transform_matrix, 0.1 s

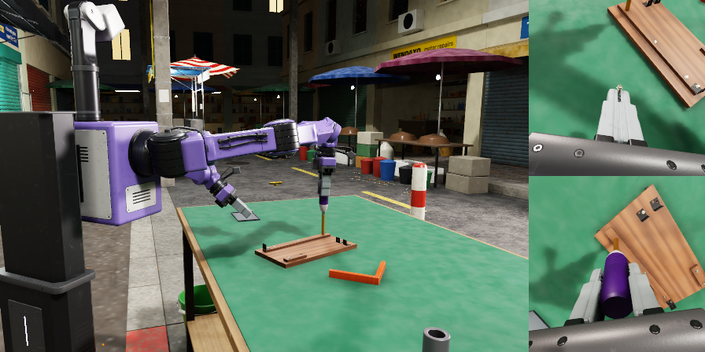R 603 -476 938, -2 4 -100, -85 -53 0, 31. L 515 -225 856, 25 -70 -67, -94 -34 0, 2. Base. Camera -727 -859 1203, 90 41 -15, 41 -91 0
right matrix: 0.526 -0.850 -0.025 0.603 -0.849 -0.527 0.040 -0.476 -0.047 0.000 -0.999 0.938; gripper: 0.031
left matrix: 0.228 -0.941 0.250 0.515 -0.633 -0.338 -0.696 -0.225 0.740 0.001 -0.673 0.856; gripper: 0.002
base: 0.000 0.000 0.000

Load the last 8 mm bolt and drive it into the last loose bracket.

right matrix: 0.526 -0.850 -0.025 0.603 -0.849 -0.527 0.043 -0.476 -0.050 -0.001 -0.999 0.937; gripper: 0.022
left matrix: 0.229 -0.941 0.249 0.516 -0.633 -0.338 -0.696 -0.225 0.740 0.001 -0.673 0.856; gripper: 0.000
base: 0.000 0.000 0.001
